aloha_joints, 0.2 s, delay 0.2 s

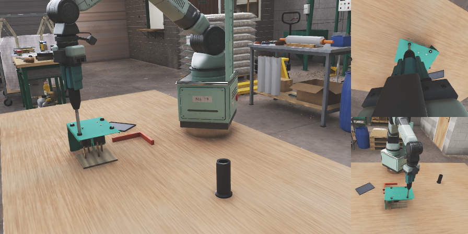R joints -45 44 17 74 -14 64 -11, 336 446 289, 1 -1 -100, 97 -25 2, 34. Camera -294 1335 479, 30 -91 -29, -95 -30 -5
[-0.792, 0.762, 0.298, 1.289, -0.246, 1.122, -0.197, 0.36]

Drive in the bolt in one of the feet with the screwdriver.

[-0.792, 0.766, 0.297, 1.293, -0.247, 1.113, -0.196, 0.25]
